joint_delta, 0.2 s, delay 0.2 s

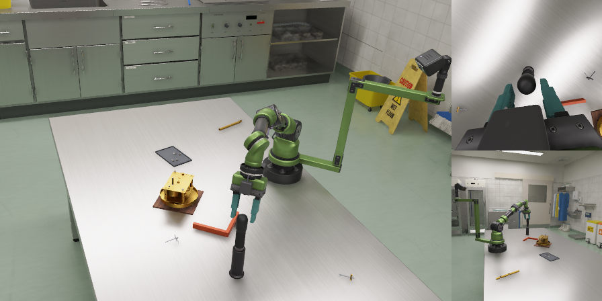R joints 8 55 36 34 -61 96 -20, 631 29 224, 29 1 -96, 5 -100 1, 49. Camera 1715 333 1079, -82 -28 -50, -36 93 7

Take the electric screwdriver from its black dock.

R499529499501508463518500
